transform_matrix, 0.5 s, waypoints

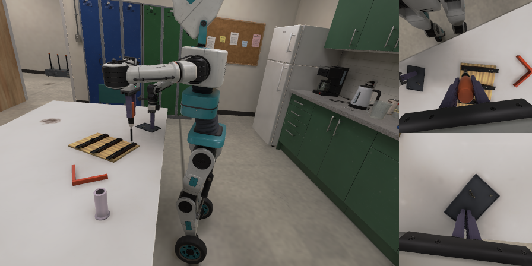R 379 -144 18, 0 -1 -100, 23 -97 0, 6. L 386 148 196, 0 1 -100, -2 100 1, 35. Base. Camera -106 1123 578, 11 -91 -40, -98 -16 11
right matrix: 0.972 0.233 -0.002 0.379 0.233 -0.972 -0.005 -0.144 -0.003 0.004 -1.000 0.018; gripper: 0.006
left matrix: -1.000 -0.022 0.005 0.386 -0.022 1.000 0.008 0.148 -0.005 0.007 -1.000 0.196; gripper: 0.035
base: 0.000 0.000 0.000

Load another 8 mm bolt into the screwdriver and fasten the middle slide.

right matrix: 0.972 0.233 0.003 0.380 0.233 -0.972 0.002 -0.144 0.003 -0.001 -1.000 0.014; gripper: 0.021
left matrix: -1.000 -0.022 0.005 0.386 -0.022 1.000 0.008 0.148 -0.006 0.008 -1.000 0.198; gripper: 0.025
